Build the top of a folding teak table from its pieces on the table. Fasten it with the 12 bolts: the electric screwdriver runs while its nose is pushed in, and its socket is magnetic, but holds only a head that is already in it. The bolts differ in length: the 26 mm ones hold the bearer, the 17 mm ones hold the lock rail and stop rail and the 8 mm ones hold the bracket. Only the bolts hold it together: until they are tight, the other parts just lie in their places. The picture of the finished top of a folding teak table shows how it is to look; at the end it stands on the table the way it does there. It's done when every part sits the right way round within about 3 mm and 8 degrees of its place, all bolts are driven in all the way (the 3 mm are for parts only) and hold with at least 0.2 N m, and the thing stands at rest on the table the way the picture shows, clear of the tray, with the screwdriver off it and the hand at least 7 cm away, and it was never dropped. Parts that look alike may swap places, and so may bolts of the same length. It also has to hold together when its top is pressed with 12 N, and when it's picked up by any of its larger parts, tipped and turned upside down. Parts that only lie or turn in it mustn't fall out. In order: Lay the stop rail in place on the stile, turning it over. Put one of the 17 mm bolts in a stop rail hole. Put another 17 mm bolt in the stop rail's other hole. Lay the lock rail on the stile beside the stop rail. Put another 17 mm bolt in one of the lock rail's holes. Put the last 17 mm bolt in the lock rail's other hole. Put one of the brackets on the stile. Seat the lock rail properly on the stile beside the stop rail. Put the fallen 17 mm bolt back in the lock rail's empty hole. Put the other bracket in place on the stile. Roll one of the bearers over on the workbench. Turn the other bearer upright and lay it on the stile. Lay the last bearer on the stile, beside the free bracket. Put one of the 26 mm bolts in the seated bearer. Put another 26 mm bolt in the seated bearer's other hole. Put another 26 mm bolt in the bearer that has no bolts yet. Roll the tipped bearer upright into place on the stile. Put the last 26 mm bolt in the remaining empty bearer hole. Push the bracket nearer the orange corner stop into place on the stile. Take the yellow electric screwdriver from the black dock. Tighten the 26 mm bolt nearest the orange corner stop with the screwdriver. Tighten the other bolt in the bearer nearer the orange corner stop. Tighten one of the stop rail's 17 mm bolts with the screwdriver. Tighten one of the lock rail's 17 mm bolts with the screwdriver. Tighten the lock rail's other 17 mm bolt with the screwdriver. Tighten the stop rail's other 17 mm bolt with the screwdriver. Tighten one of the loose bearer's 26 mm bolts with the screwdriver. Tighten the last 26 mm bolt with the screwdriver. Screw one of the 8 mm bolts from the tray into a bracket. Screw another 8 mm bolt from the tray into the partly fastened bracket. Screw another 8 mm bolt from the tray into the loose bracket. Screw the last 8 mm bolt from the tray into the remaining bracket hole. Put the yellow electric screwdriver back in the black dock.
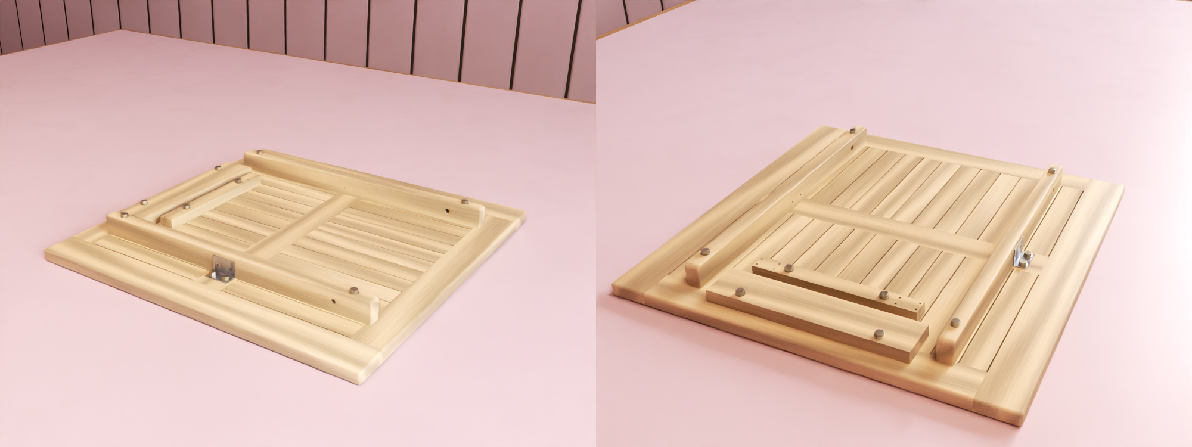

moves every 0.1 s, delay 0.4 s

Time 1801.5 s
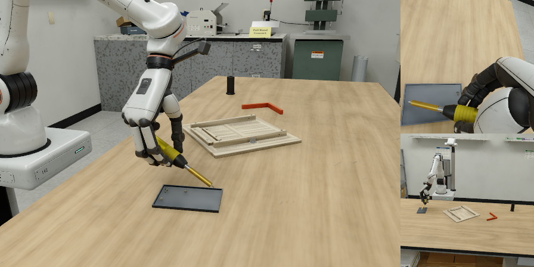C520 R479578432528595513439528426025t521545676i533591678m509590678r486561580l469559572e387466478

R511490533495486508500t504534487
R512490533495485508500m498482492
R511490533496485508500
R510490533496485508500
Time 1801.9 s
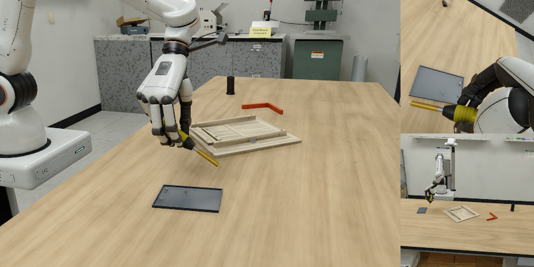C520 R483573444514598510452516414025t521544676i534591678m510590678r486561580l469559572e391467482

R510491532495486508500
R511491533495486508500
R511492532495485508500
R511493533495485508500
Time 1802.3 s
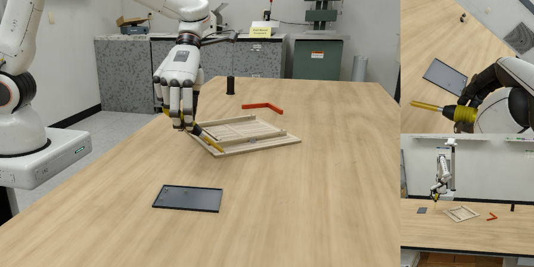C520 R489568460498600502474501404025t521544676i534591678m509590678r486561579l469559572e396469488

R510493533496486508500
R510493533496486508500
R510494532495485508500
R510495532495485508500
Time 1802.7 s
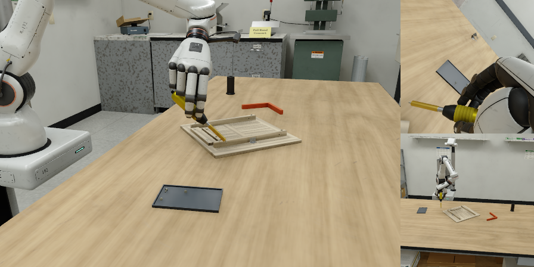C520 R493564474485599491496491401025t521544676i534591678m508590678r486561579l469559572e402473494

R510496532495486508500
R509496532495486508500
R509497533495485508500
R509497533496485508500t503534487
